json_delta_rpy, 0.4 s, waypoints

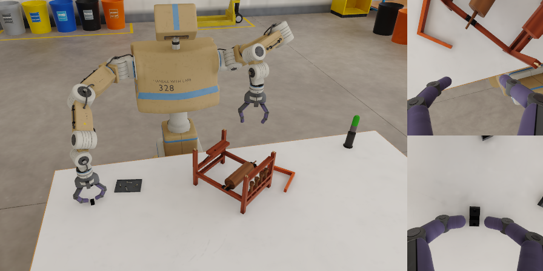R 480 -437 11, 0 0 -100, -20 98 0, 25, tips 0 -21 130, 0 20 131. L 362 289 247, 0 0 -100, -25 -97 0, 74, tips 0 46 146, 0 -45 147. Base. Camera 1525 -185 1006, -81 17 -56, 21 98 1

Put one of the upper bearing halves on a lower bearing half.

{"right": {"position": {"x": 0.9, "y": 0.5, "z": -10.9}, "rotation": {"roll": 0.0, "pitch": -0.1, "yaw": 0.0}, "thumb": {"thumb_x": 0.0, "thumb_y": 0.1, "thumb_z": 0.0}, "index": {"index_x": 0.0, "index_y": -0.1, "index_z": 0.1}}, "left": {"position": {"x": 0.1, "y": 0.0, "z": 0.0}, "rotation": {"roll": -0.1, "pitch": 0.1, "yaw": 0.0}, "grip": 0.59, "thumb": {"thumb_x": 0.0, "thumb_y": 0.2, "thumb_z": 0.0}, "index": {"index_x": 0.0, "index_y": 0.2, "index_z": 0.0}}}
